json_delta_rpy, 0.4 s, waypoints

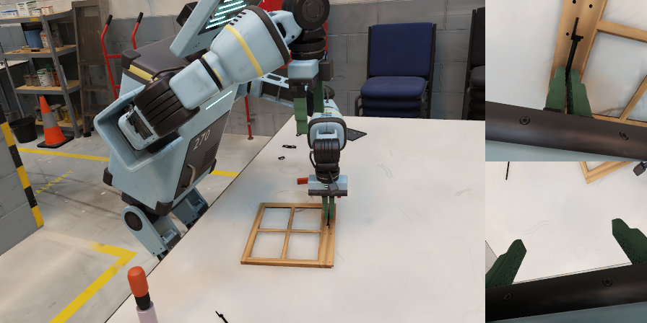R 529 -291 452, 0 0 -100, 0 100 0, 110. L 477 6 33, -1 0 -100, -98 -19 0, 5. Base. Camera 775 -1096 755, -41 81 -42, 91 41 -11

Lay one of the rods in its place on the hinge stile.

{"right": {"position": {"x": -0.2, "y": 1.0, "z": 1.0}, "rotation": {"roll": -0.1, "pitch": 0.0, "yaw": 0.0}}, "left": {"position": {"x": 1.5, "y": -8.1, "z": 2.0}}, "base": {"forward": -0.9, "left": -0.1, "turn_left": 0.0}}
